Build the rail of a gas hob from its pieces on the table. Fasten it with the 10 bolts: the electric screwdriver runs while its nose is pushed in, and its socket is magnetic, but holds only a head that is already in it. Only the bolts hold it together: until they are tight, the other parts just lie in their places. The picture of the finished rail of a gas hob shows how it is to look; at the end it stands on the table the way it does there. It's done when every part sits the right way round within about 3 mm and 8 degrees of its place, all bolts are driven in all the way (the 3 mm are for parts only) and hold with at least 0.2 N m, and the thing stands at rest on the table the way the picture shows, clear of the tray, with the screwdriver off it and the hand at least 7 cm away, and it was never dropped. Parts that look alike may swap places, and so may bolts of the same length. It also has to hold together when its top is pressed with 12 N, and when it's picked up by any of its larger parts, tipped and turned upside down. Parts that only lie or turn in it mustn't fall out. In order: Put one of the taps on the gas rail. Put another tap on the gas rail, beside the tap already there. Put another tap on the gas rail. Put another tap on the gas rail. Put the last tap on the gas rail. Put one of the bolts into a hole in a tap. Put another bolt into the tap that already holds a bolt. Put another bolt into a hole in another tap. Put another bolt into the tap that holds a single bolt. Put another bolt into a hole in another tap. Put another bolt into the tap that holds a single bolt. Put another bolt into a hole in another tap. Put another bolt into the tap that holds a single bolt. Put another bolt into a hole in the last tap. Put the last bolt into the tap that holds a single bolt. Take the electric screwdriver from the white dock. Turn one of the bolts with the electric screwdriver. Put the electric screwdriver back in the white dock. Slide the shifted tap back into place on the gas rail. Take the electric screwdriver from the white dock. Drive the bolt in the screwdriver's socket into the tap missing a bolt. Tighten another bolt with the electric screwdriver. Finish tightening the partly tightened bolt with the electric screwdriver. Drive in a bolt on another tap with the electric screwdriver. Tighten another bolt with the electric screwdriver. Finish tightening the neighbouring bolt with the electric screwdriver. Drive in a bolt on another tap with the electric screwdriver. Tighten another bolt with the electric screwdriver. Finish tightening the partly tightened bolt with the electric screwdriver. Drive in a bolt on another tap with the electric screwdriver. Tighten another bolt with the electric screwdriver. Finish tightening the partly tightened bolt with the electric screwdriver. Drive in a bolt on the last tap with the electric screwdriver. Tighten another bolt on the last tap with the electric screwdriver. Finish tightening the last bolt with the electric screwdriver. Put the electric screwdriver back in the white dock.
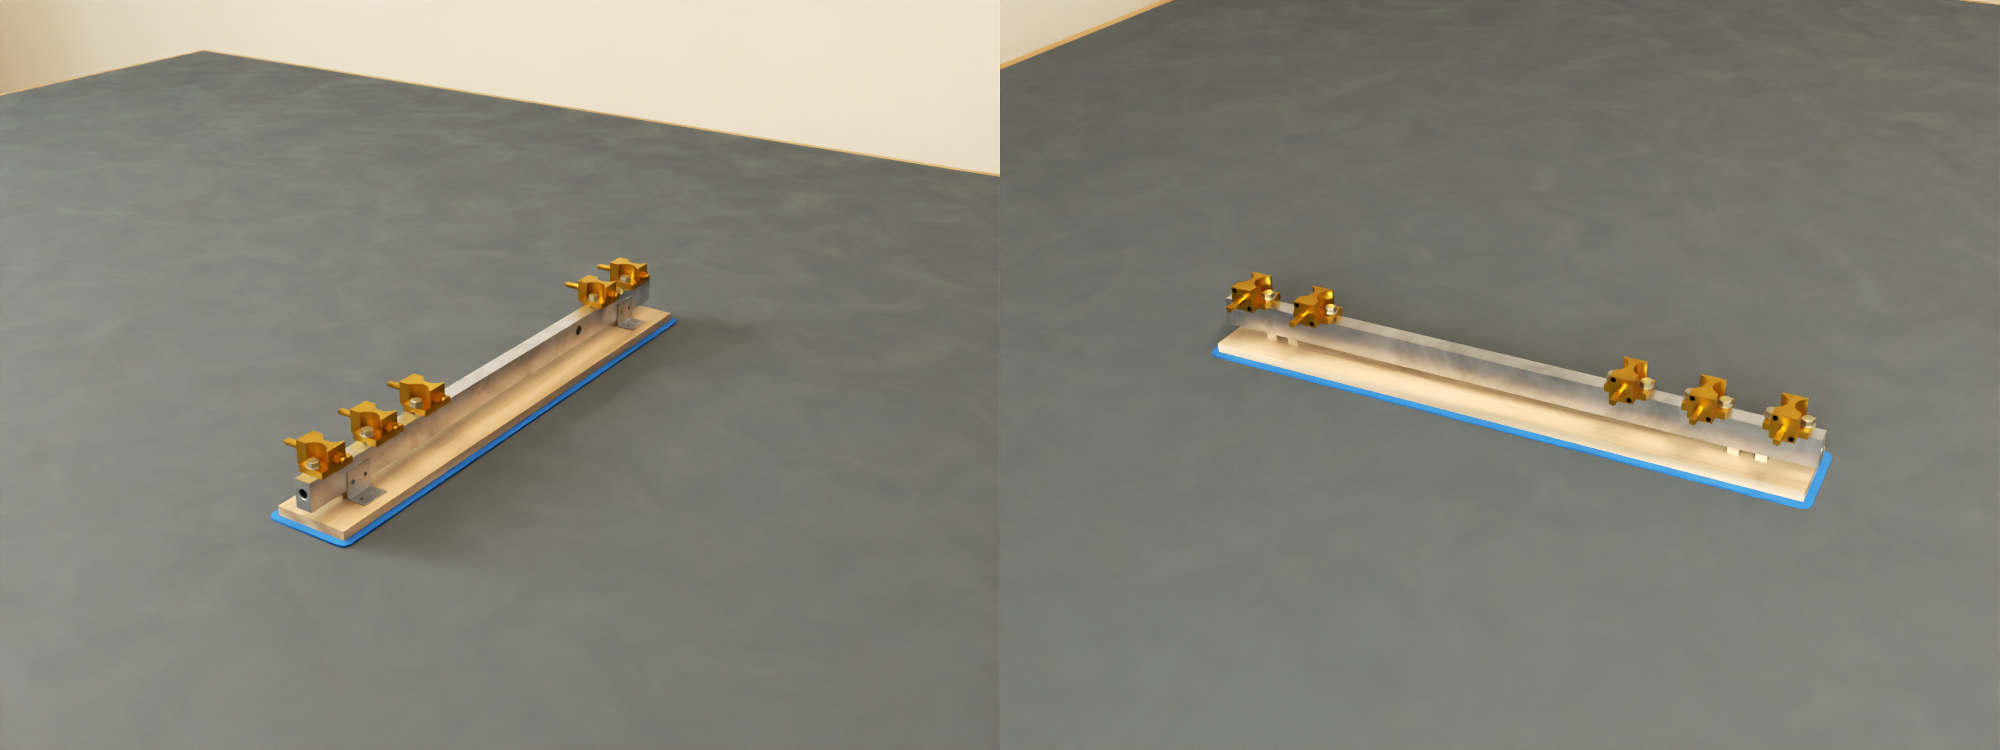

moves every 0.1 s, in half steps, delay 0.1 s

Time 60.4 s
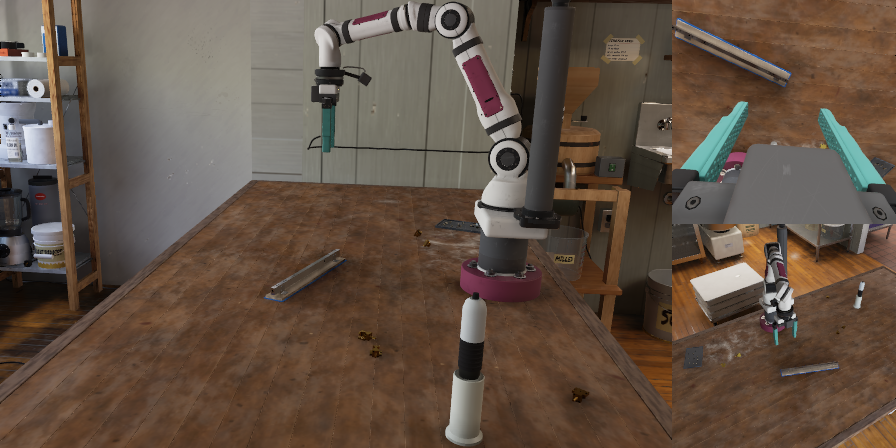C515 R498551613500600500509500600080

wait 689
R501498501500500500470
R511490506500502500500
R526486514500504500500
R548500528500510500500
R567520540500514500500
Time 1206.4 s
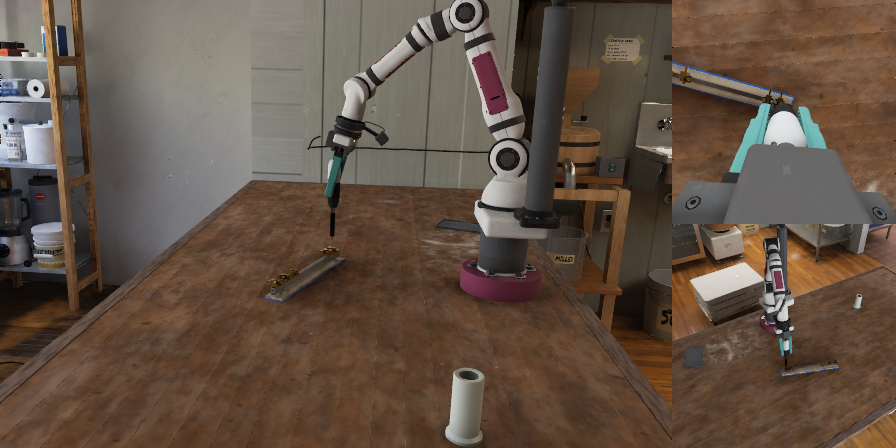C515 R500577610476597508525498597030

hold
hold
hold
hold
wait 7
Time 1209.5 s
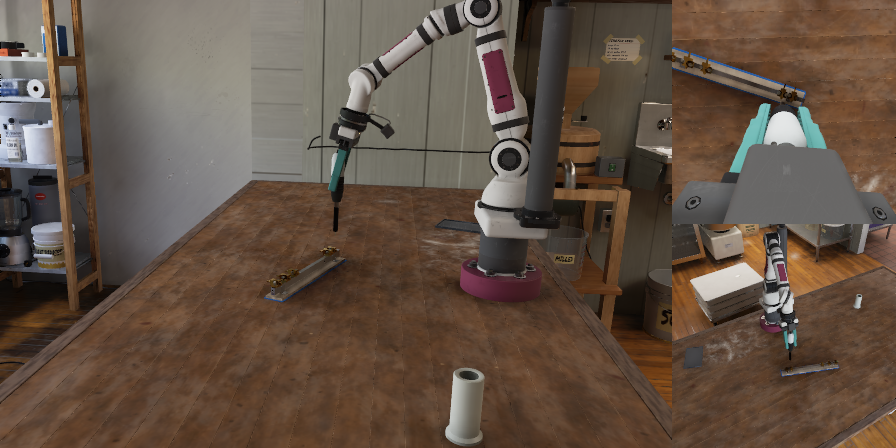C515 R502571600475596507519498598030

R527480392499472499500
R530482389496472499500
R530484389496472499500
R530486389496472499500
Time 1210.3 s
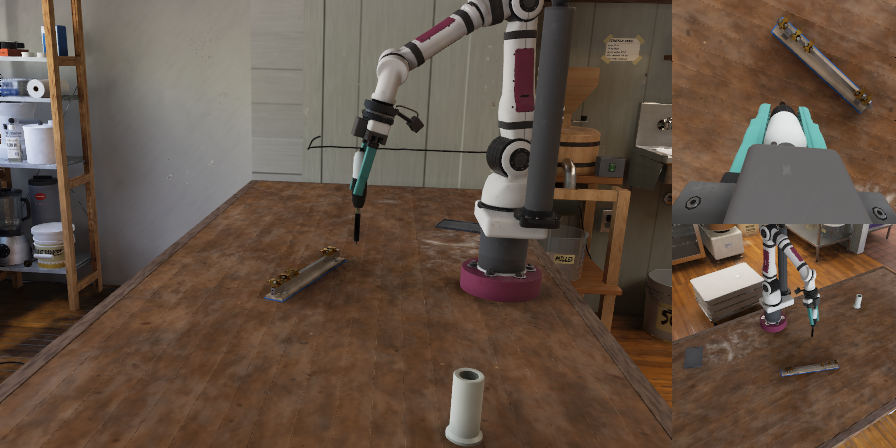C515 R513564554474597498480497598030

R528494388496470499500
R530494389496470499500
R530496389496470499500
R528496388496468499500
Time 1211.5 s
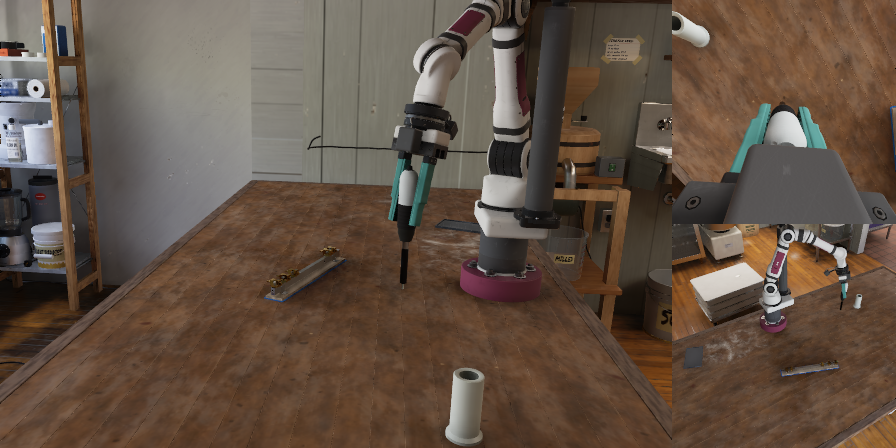C515 R531562484483597484426499568030

R531500391496470499500
R533498392496472499500
R531500391497472500500
R528502388497474500500
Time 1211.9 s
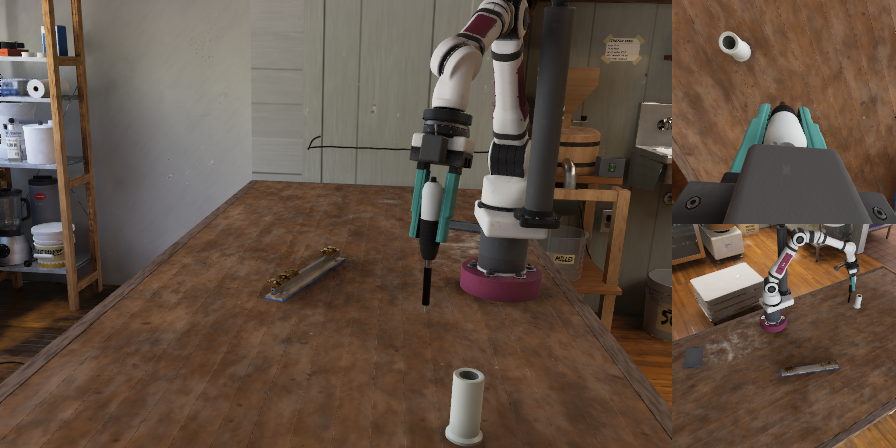C515 R537562462487597480414500552030

R527506392497476500500
R524508401497480500500
R520508416497484500500
R518508430497488500500
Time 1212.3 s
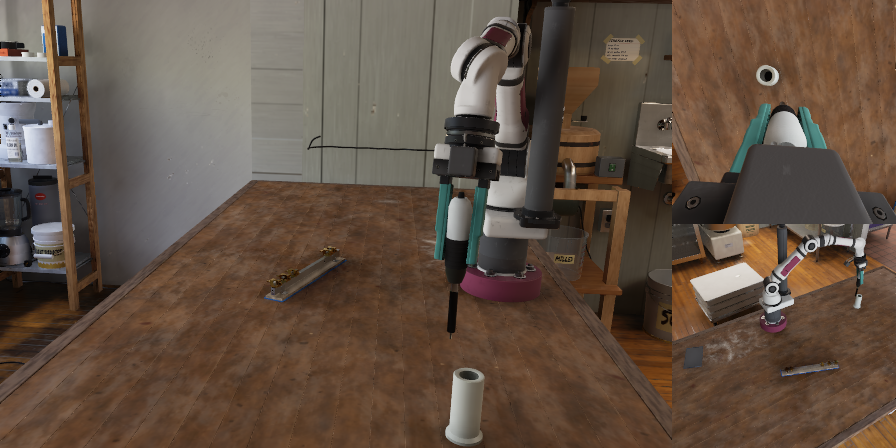C515 R543563440491597479407499537030

R512510448
R508510460497496500500
R503506477
hold
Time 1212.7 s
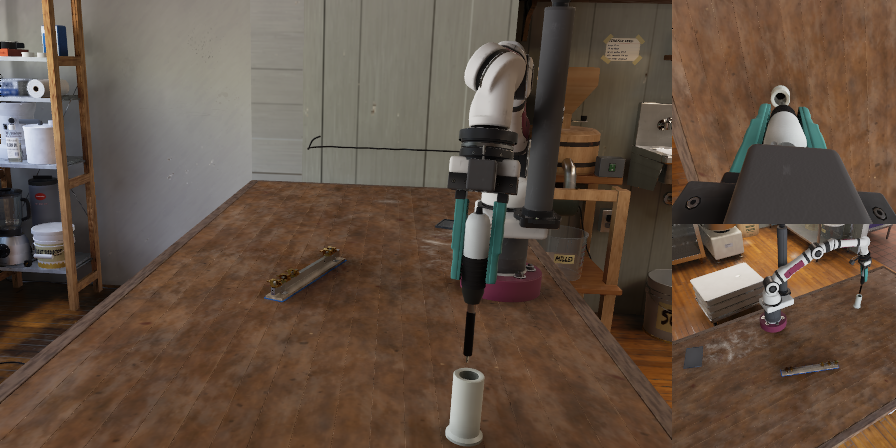C515 R545565428492597477405500531030

hold
hold
R500500500
hold
hold
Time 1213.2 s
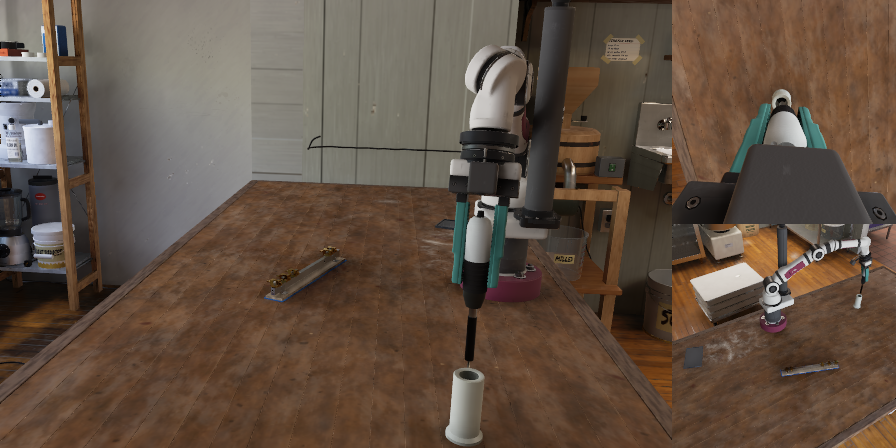C515 R545566427492597477405500531030

hold
hold
hold
hold
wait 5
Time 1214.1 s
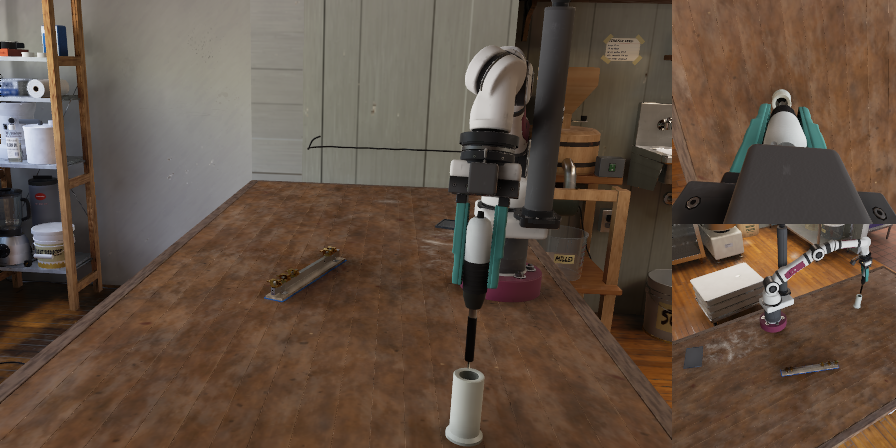C515 R545566427492597477405500531030

hold
hold
hold
hold
hold
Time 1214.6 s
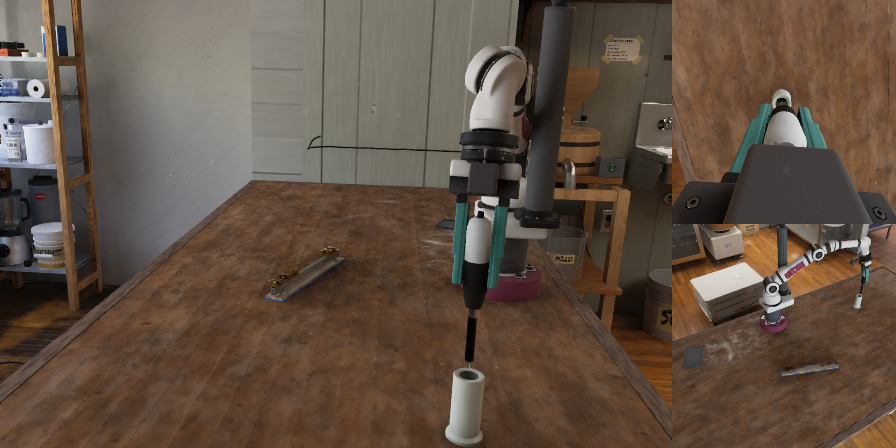C515 R545566427492597477405500531030

hold
hold
hold
hold
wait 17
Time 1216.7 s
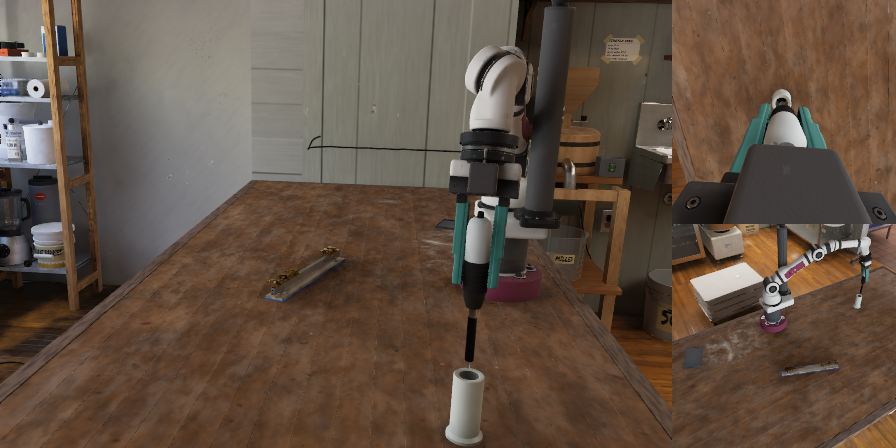C515 R545566427492597477405500531030

hold
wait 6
R500516500
R501546499
R501562499
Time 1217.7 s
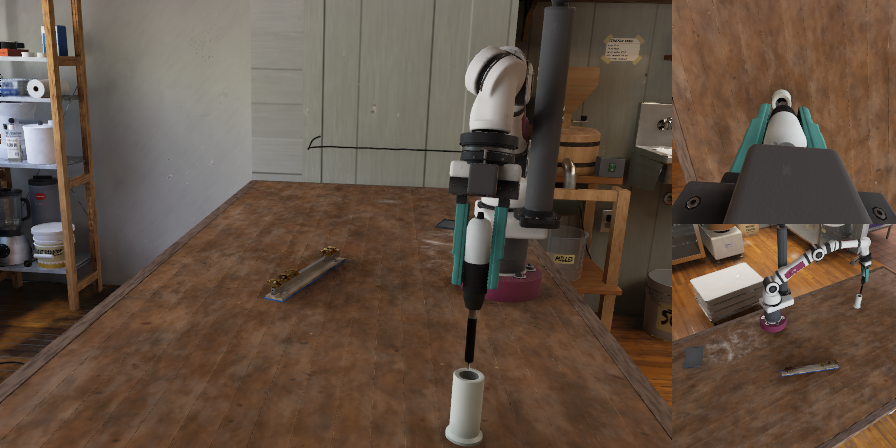C515 R546567427493597477405500531030

R503562500
R501552501
R501544501
R503534500
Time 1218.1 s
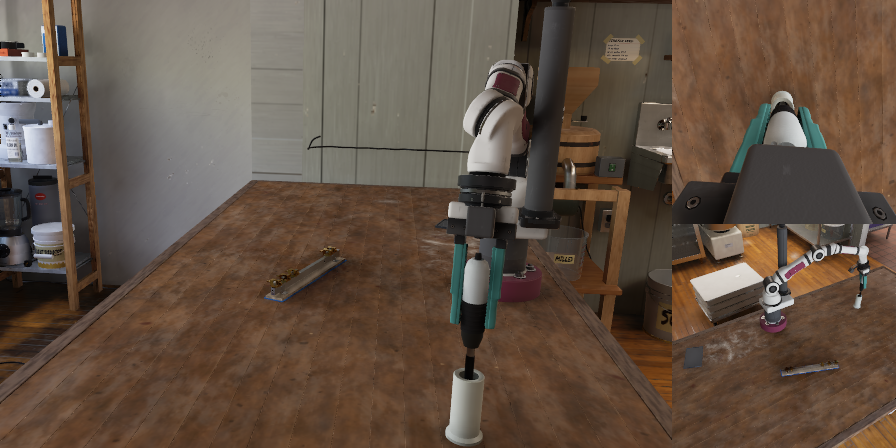C515 R546580427492597477405500531030

R503522500
R501512501
hold
hold
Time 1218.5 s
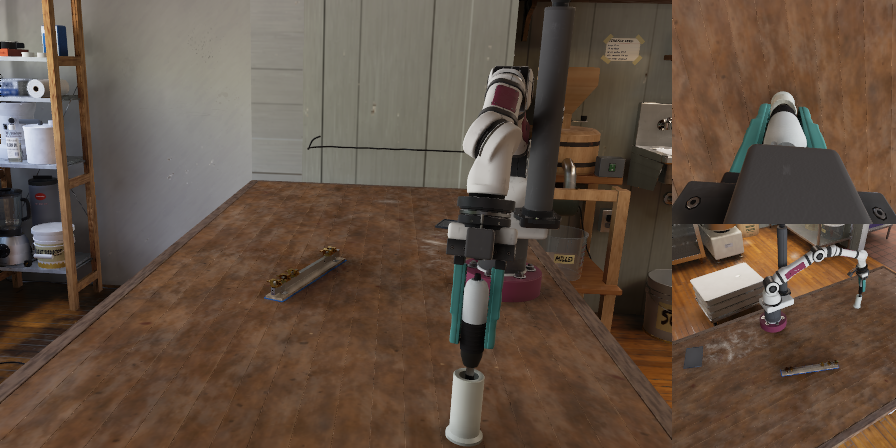C515 R546585427492597477405500531030

hold
hold
hold
hold
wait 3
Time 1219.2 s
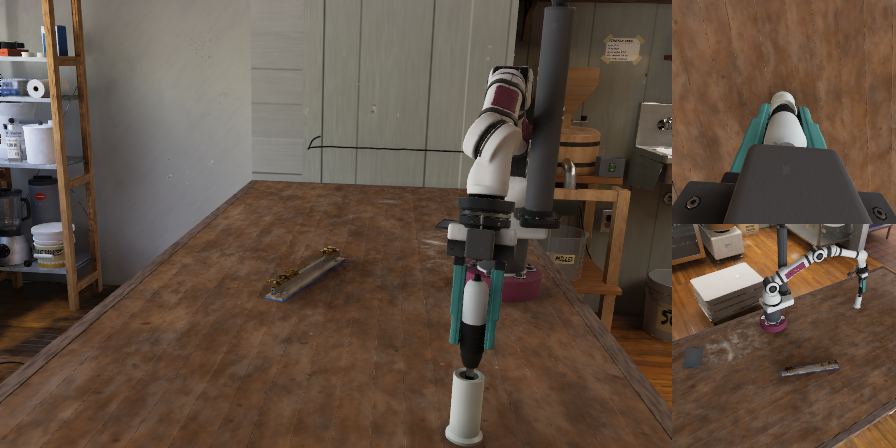C515 R546585427492597477405500531030

hold
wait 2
R497502500
R497506500
R500506500
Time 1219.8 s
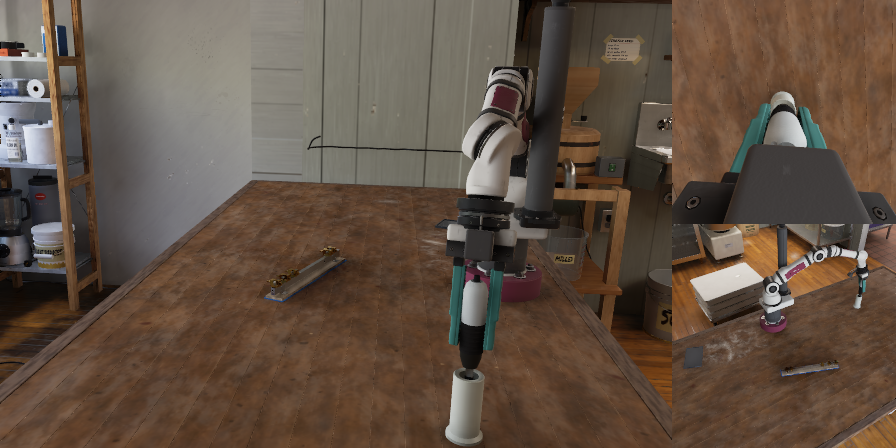C515 R546586427492597477405500531030

R501506501
R500506500
R500506500
R500508500
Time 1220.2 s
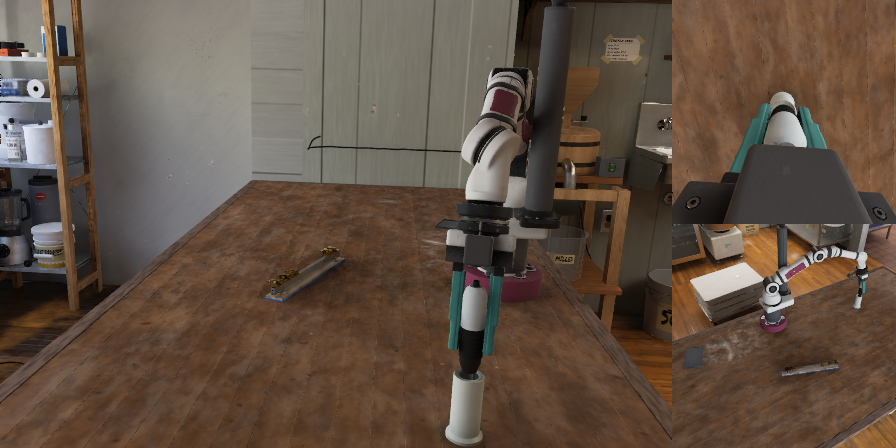C515 R546588427492597477405500531030

R500506500
hold
hold
hold
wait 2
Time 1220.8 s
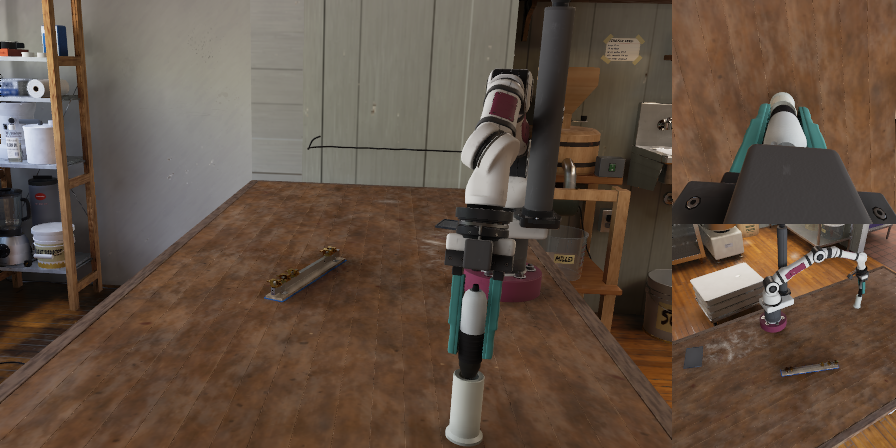C515 R546589427492597477405500531030

hold
hold
hold
hold
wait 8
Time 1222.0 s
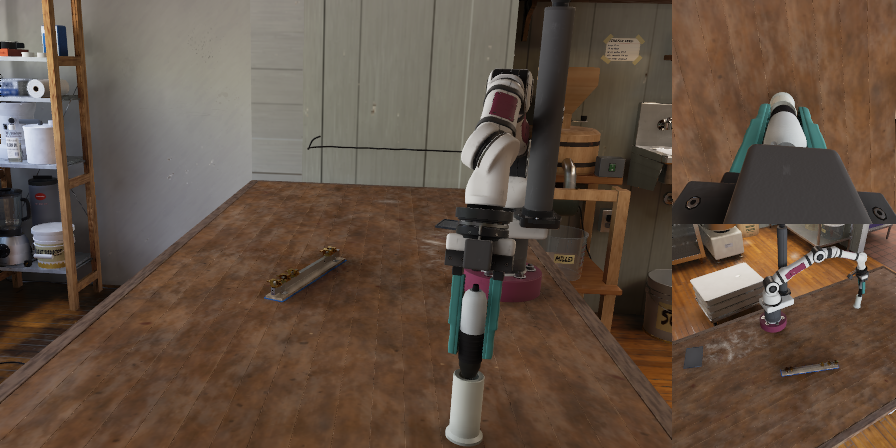C515 R546589427492597477405500531030

hold
hold
hold
hold
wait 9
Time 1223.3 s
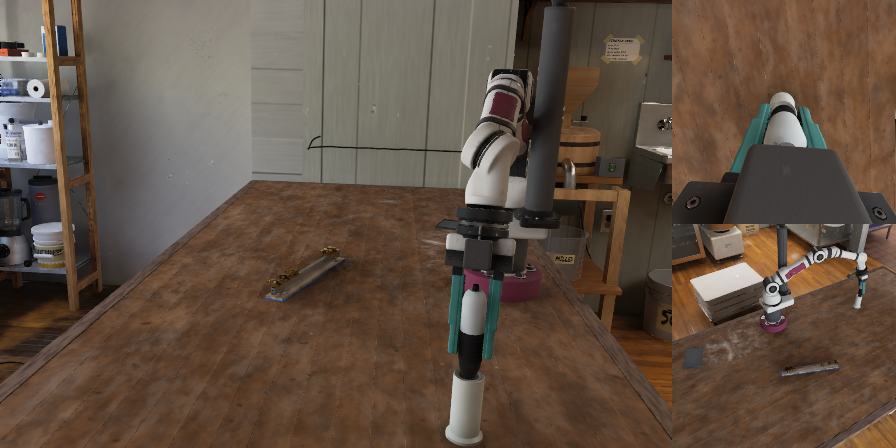C515 R546589427492597477405500531030

hold
hold
hold
hold
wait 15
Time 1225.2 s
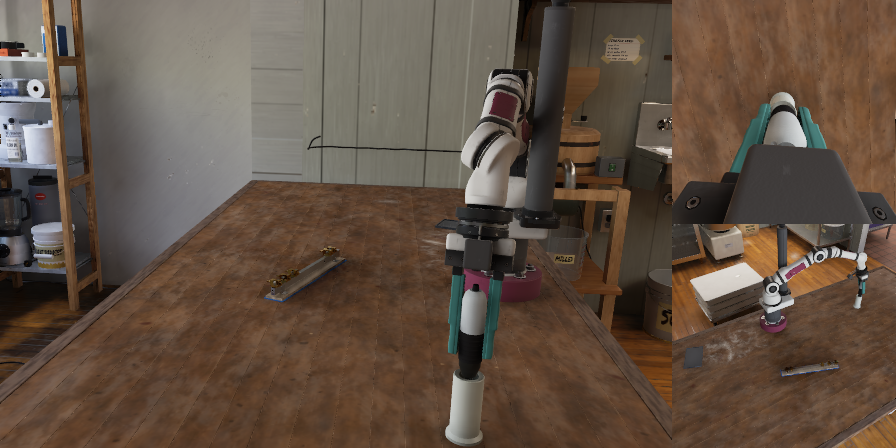C515 R546589427492597477405500531030

hold
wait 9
R500500500
R499500499
R499500499
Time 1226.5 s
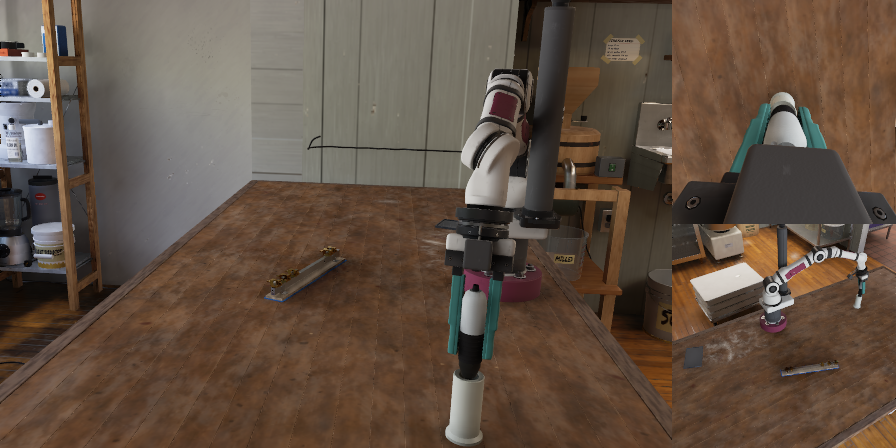C515 R546589427492597477405500531030

hold
R500500500
hold
hold
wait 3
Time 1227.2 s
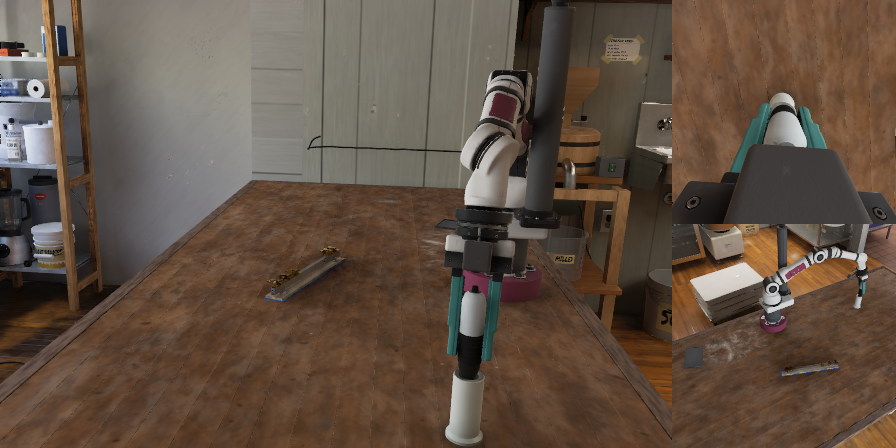C515 R546589427492597477405500531030

hold
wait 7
R500500500
hold
hold
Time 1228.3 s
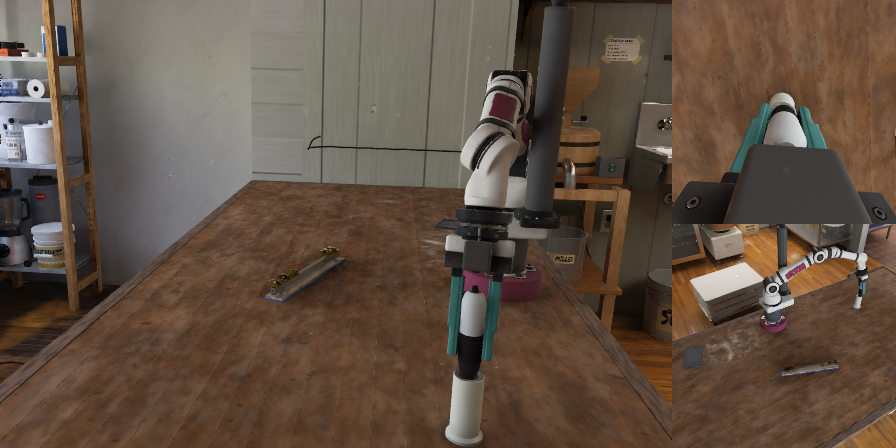C515 R546589427492597477405500531030

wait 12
R500502500
hold
hold
R500504500
hold
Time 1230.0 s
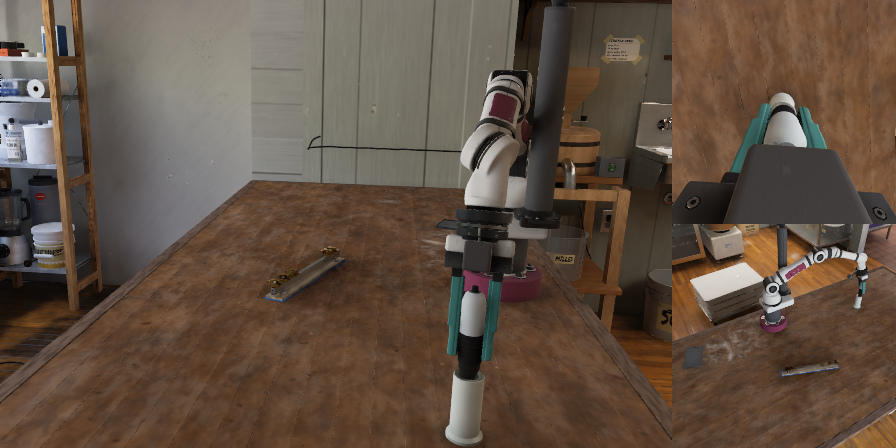C515 R546589427492597477405500531030

hold
hold
hold
hold
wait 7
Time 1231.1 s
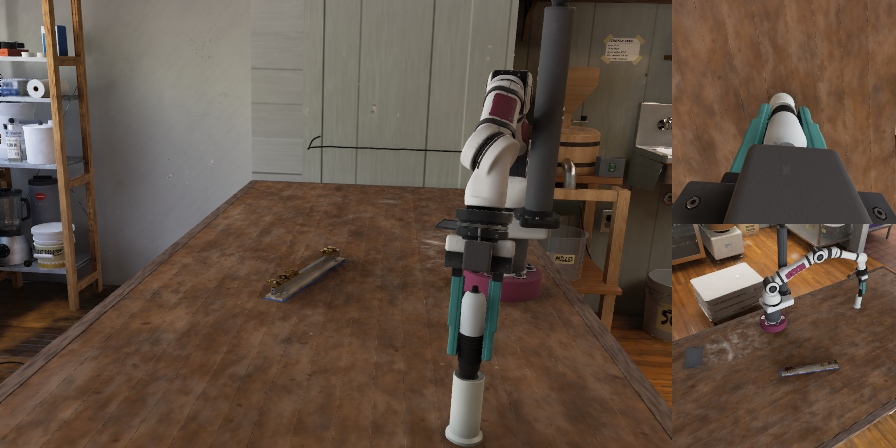C515 R546589427492597477405500531030

R499504499500500500515
R499504499500500500514
hold
R500502500
hold
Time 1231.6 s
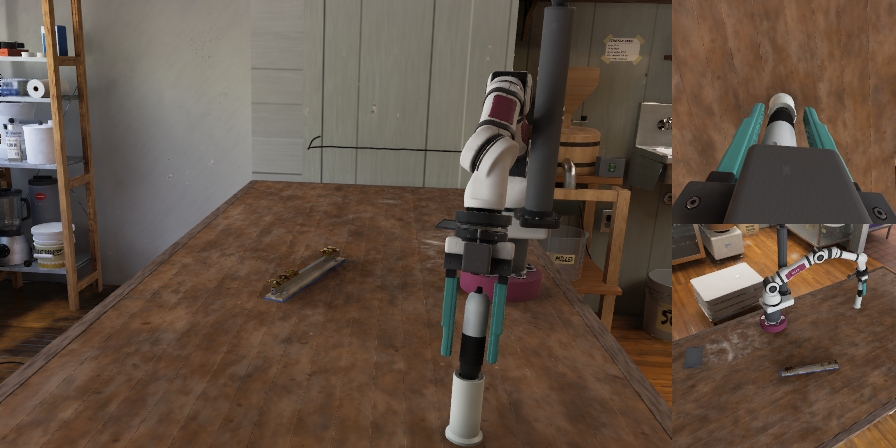C515 R545590427492597477405500531044

hold
hold
hold
hold
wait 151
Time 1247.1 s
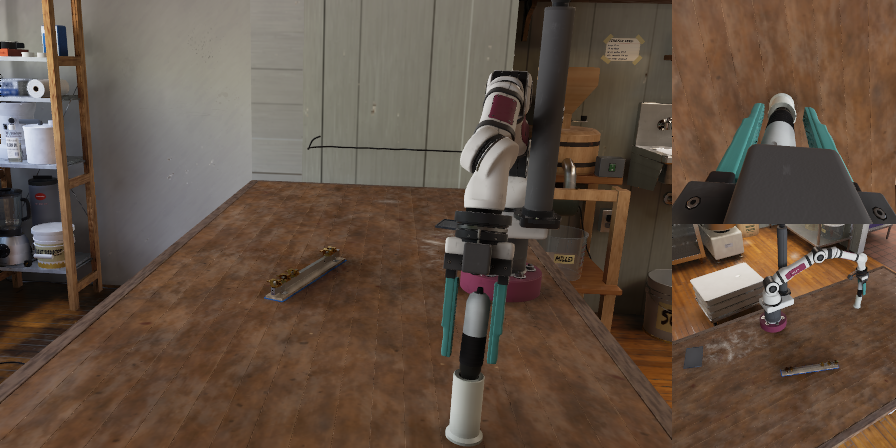C515 R545590427492597477405500531044

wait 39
R500500500500500500510
hold
hold
hold
R500496500
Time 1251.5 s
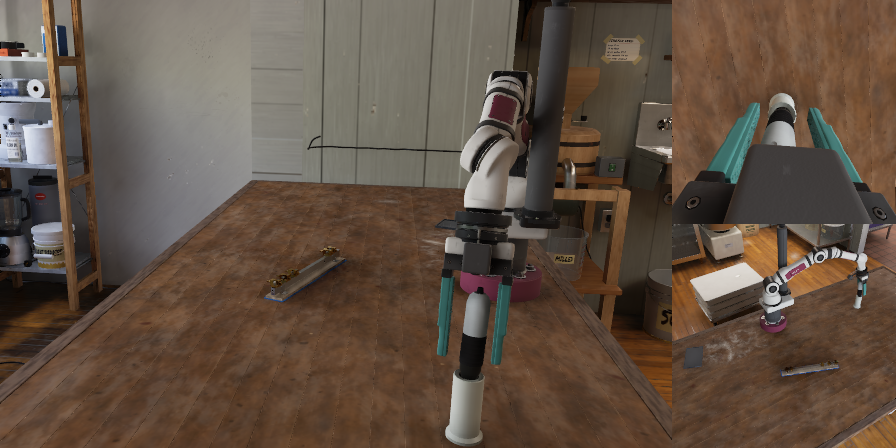C515 R545590427492597477405500531054

R501484504
R503470508
R503460511
R502454513
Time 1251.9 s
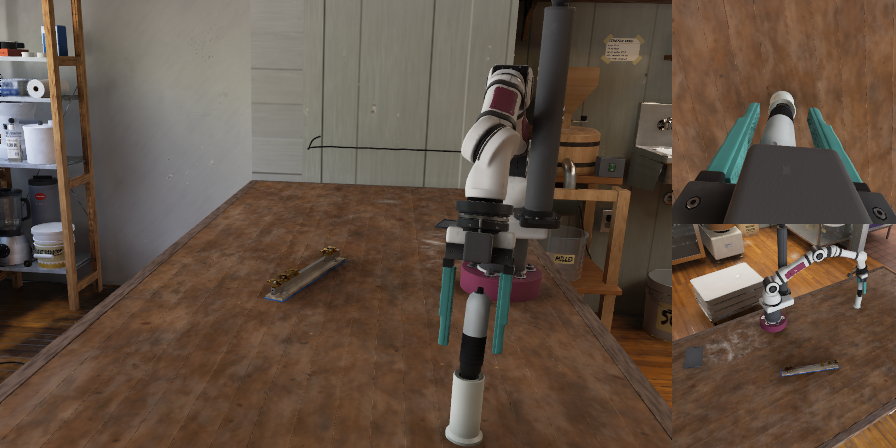C515 R546585428492597476405500531054

R503452514
R506448514
R507446513
R507444513
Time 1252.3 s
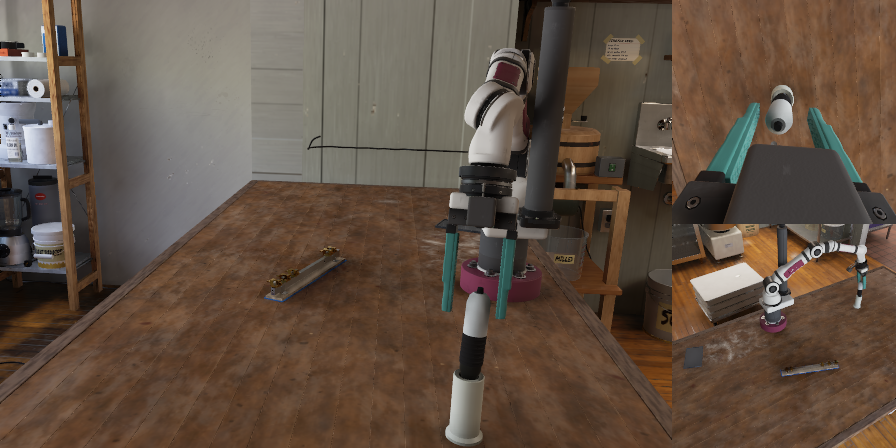C515 R547575431492597476405500531054

R504440513
R500440520501502499460
R488456547501506499460
R477478575503512500460
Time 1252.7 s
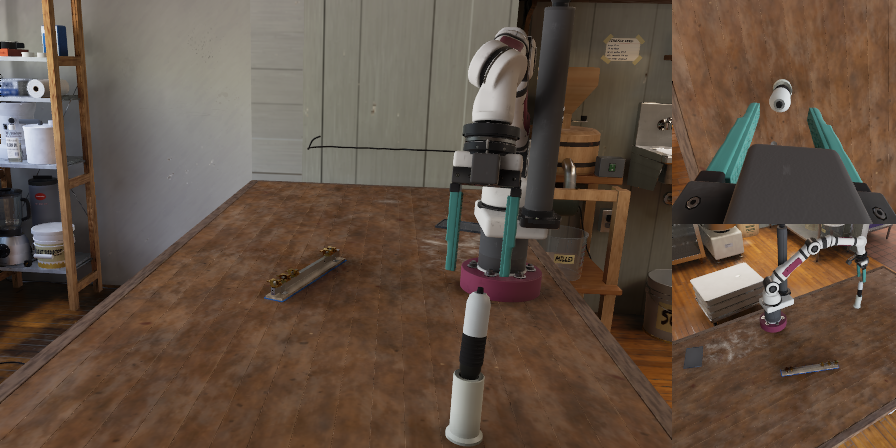C515 R547563435492597476405500532054

R470496591504520499461
R467508599506526497500
R466516604506530497500
R466520609507530499500
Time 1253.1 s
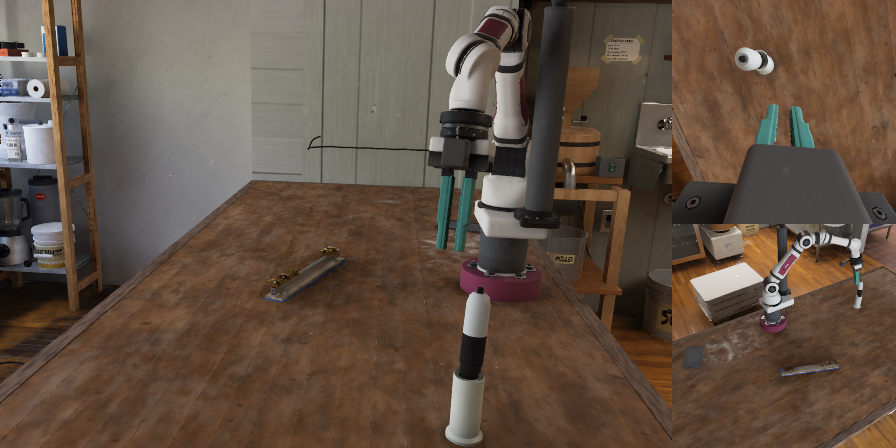C515 R541562454490597479411501546013

R469522609507530499500
R470522608507532496500
R470524608507532496500
R469526609508532497500
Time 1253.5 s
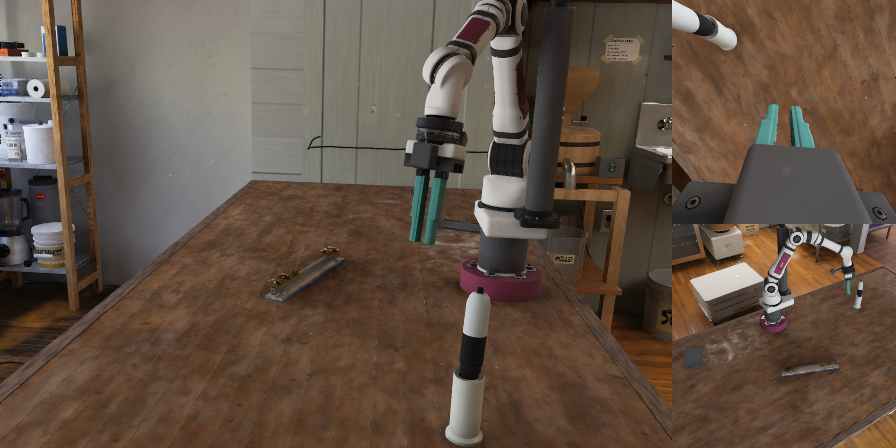C515 R535566476488598484423501564013

R470526608507532499500
R470524608506532497500
R470524608506532494500
R469524606507534496500
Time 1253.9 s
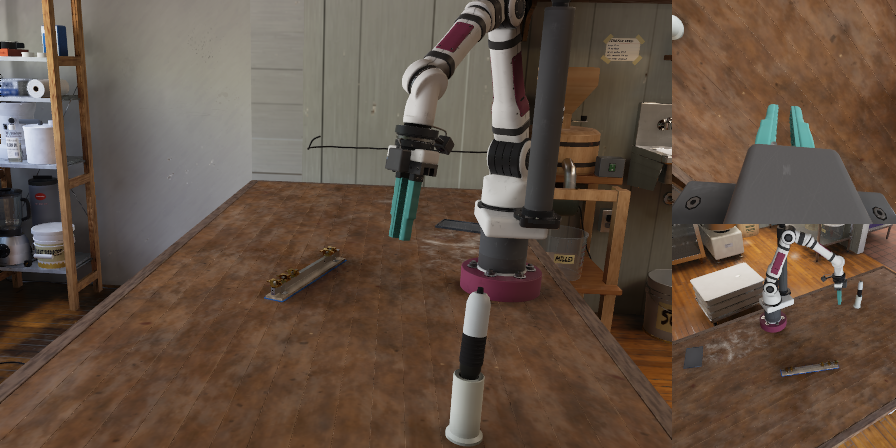C515 R529571499488599489440501580013

R467524605506532497500
R467526605506532497500
R467526602504532496500
R467526602504532496500
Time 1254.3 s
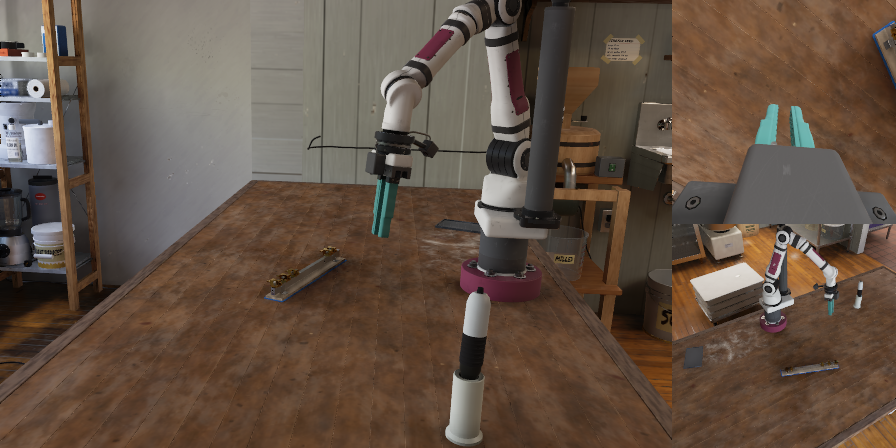C515 R522576520489599494459501591013

R467526605506532497500
R470528608507532496500
R470530608504532496500
R472532606504532496500
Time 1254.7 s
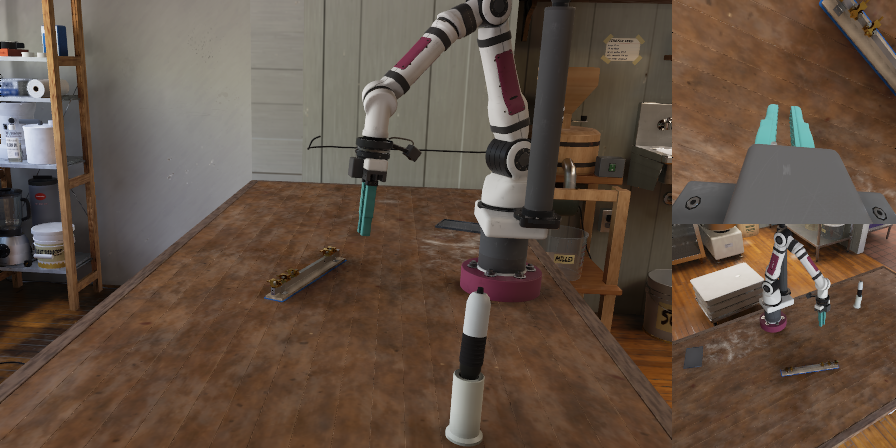C515 R516582542492600497481501598013

R470532605504532496500
R470532605504532496500
R470532605503530497500
R471532604503530497500
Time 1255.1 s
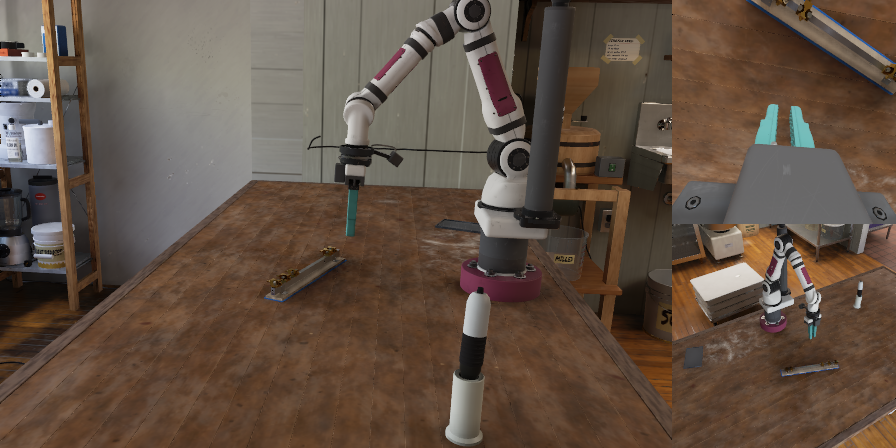C515 R510588564496600499504502600013

R469530604503530497500
R466532604503528497500
R467532602503528497500
R471532601503526497500
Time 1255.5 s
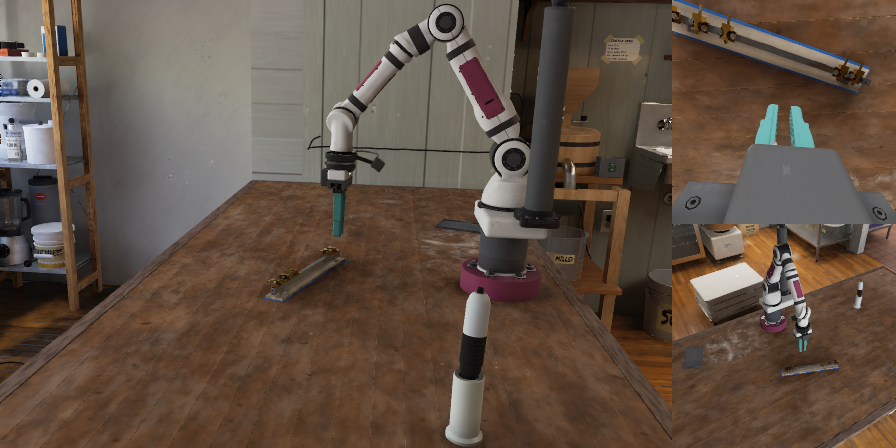C515 R504595585499600499524502597013

R474532595503524497500
R476534588503520497500
R480532572503514500500
R484530557503510500500
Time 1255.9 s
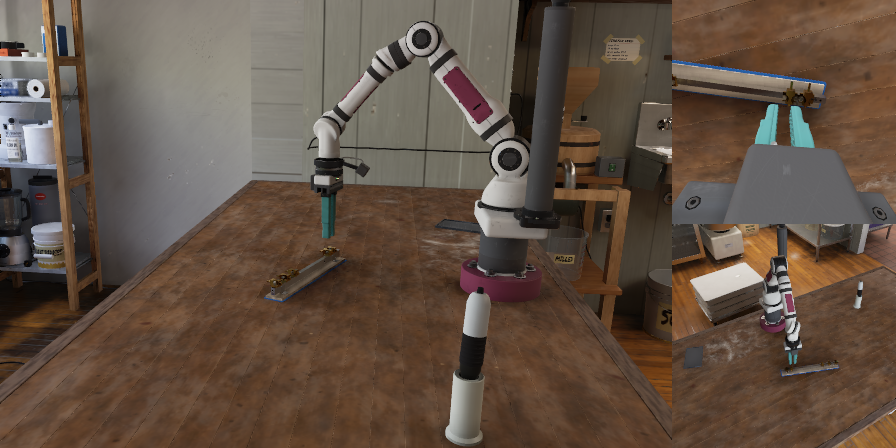C515 R499601604501600499539501592013

R488526541
R493522527
R496514513
R499506504
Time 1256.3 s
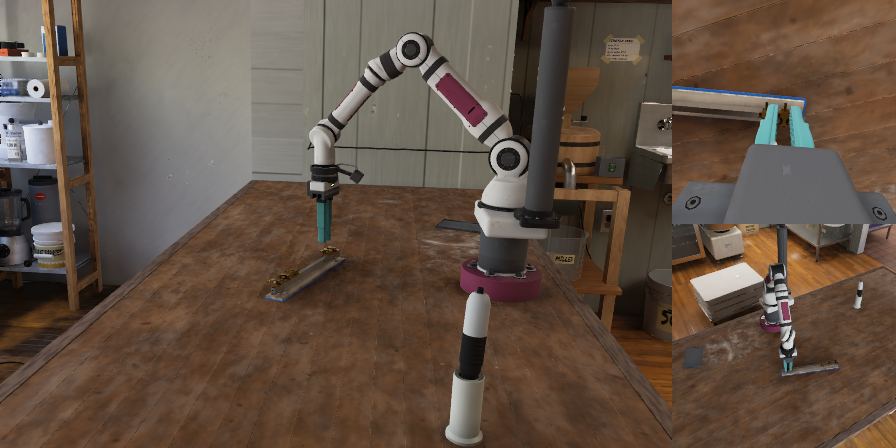C515 R497606611502600499542500591013

hold
hold
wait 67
R500502500
R500508500501500501500
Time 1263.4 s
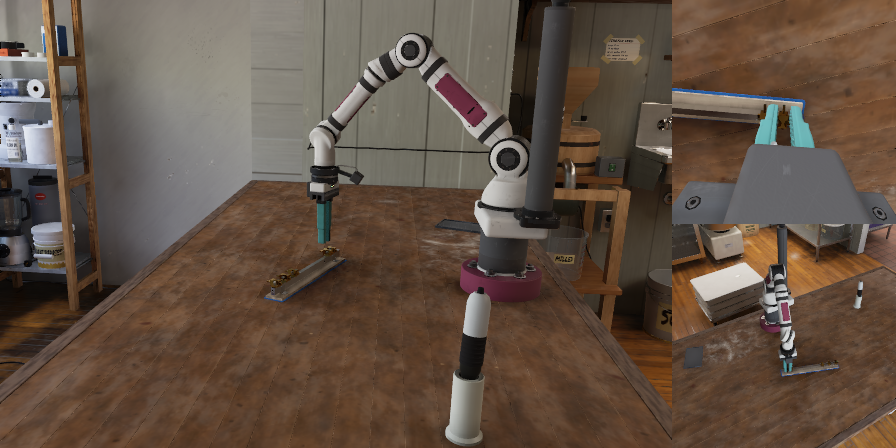C515 R497607611501600500542500591013

R500514500
R501516501
R500514503500500503500
R499510501
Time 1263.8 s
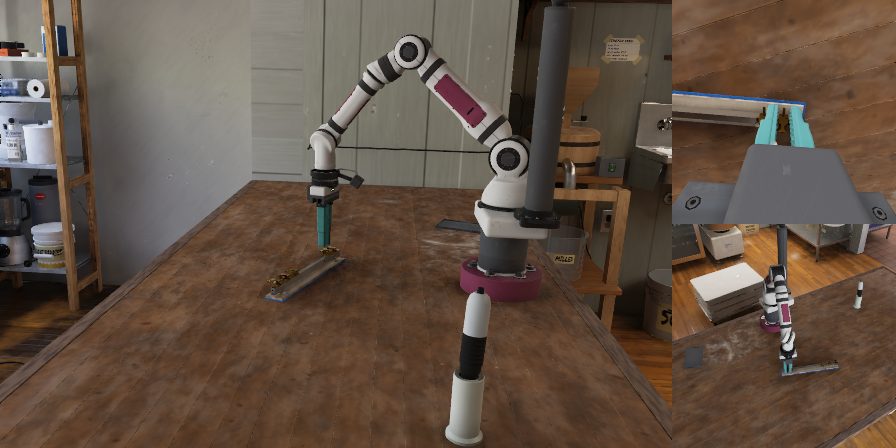C515 R497609611501600500542499591013

R500506500
R500504500
hold
hold
